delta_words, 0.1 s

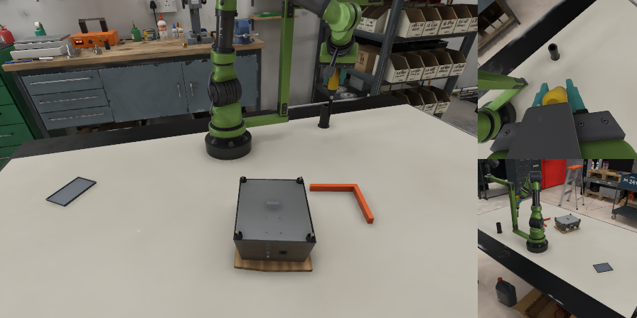R 285 256 814, 18 83 54, 95 -1 -31, 35. Camera 505, -2 56 83, 100 4 0

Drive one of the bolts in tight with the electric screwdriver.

R left 25 up 1 near 45 cw 8 close 35
